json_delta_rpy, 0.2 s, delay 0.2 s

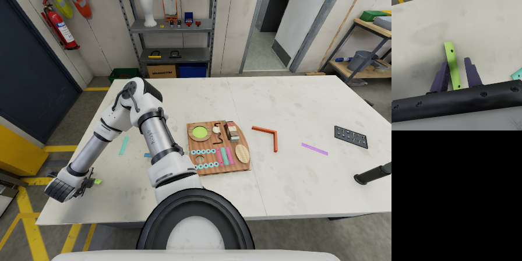R 476 477 23, 44 36 -82, 90 -22 38, 30. Base. Head 0 52. Camera 245 -1 658, 62 0 -79, 0 -100 0

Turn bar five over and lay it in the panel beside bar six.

{"arm": {"position": {"x": -0.3, "y": -1.3, "z": -2.0}, "rotation": {"roll": 2.0, "pitch": 7.8, "yaw": 0.1}, "grip": 0.29}}
